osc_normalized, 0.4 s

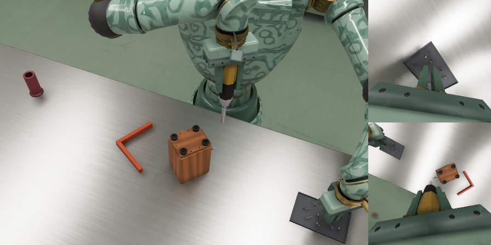R 450 -15 324, 12 5 -99, 39 -92 0, 33. L 605 296 35, 0 1 -100, 42 -91 -1, 9. Base. Camera 1066 -32 933, -62 -9 -78, -14 99 0

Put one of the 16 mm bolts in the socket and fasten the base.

[0.000, 0.000, 0.000, 0.000, 0.000, 0.000, 1.00, 0.015, 0.010, -0.012, 0.000, 0.000, 0.000, 0.82, 0.000, 0.000, 0.000]
